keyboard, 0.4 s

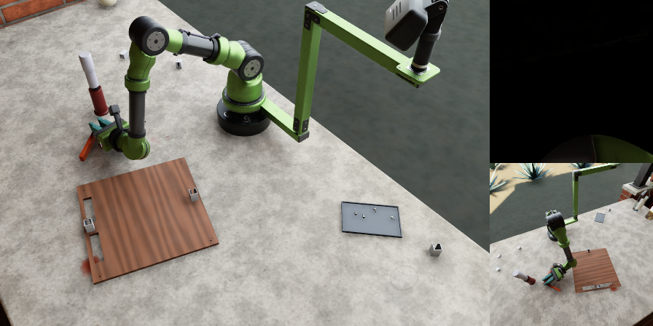R -444 933 1009, -69 24 69, -71 0 -71, 19. Camera 970, 0 74 68, 100 0 0

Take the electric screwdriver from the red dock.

> d1 r2 s1
